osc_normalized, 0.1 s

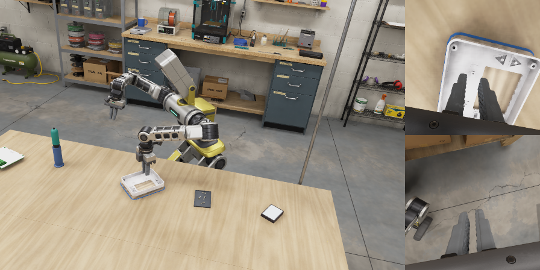R 379 -278 84, 20 0 -98, 71 -69 14, 11. L 415 277 57, -1 1 -100, -5 100 1, 18. Base. Camera 982 1488 1036, -51 -70 -49, -83 54 9

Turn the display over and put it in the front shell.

[0.000, 0.000, 0.000, 0.000, 0.000, 0.000, 0.81, 0.001, -0.003, 0.003, 0.000, 0.000, 0.000, 0.67, 0.000, 0.000, 0.000]
